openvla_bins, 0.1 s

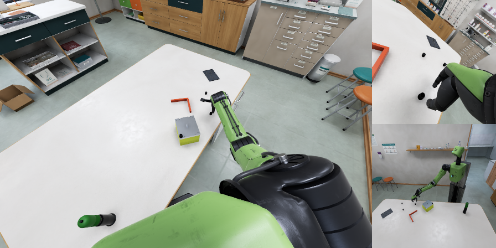R 185 -101 892, 0 56 83, 34 -78 53, 20, tips 15 22 124, 15 72 125, 6 43 74, -10 40 66. Base. Head -22 56. Camera 1505, 0 -56 -83

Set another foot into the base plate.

126 131 134 128 125 124 54 128 128 128 128 128 128 128 128 128 128 128 128 128 128 128 128 128
